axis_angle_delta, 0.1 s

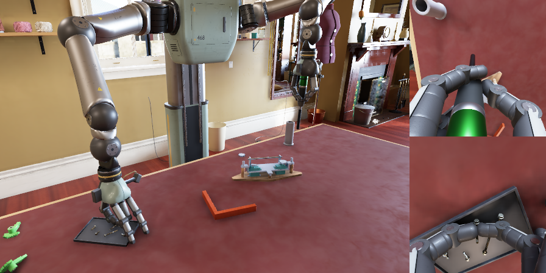R 465 -555 763, 10 -3 -99, 91 41 8, 0, tips 0 -9 128, 23 88 140, 0 6 129, -23 83 142. L 460 213 1028, 0 0 -100, 100 0 0, 22, tips 0 12 144, 23 2 140, 0 -28 148, -23 2 140. Base. Camera 1121 -671 1256, -79 50 -35, 54 84 -2

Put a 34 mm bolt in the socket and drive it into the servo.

right position: -0.2 -0.1 -0.1; rotation: -0.46 0.89 0.07 0.7; gripper: 0.0; thumb: 0.0 0.6 -0.3; index: 0.0 -0.7 0.4; middle: 0.0 -0.8 -0.5; ring: 0.0 -0.4 0.2
left position: 0.0 0.0 0.1; rotation: -0.26 0.96 0.08 0.1; gripper: 0.8; thumb: 0.0 -2.3 -1.2; index: 0.0 -0.1 0.0; middle: 0.0 3.7 -1.5; ring: 0.0 -0.1 0.0
base: 0.0 0.0 0.0
